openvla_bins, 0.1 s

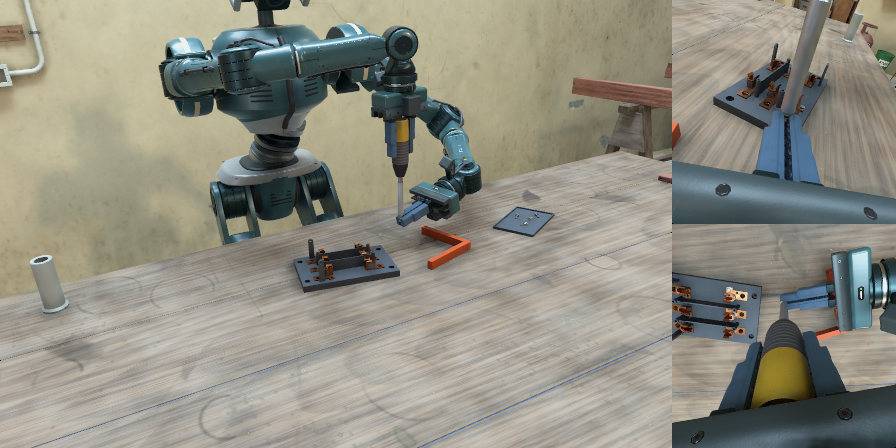R 133 -155 1090, 6 91 41, 81 -28 51, 35. L 149 -9 1161, -78 47 -40, -57 -30 76, 3. Base. Camera 529, -6 -92 -40

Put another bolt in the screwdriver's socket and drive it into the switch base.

128 129 128 128 128 128 47 128 128 128 128 128 128 0 128 128 128
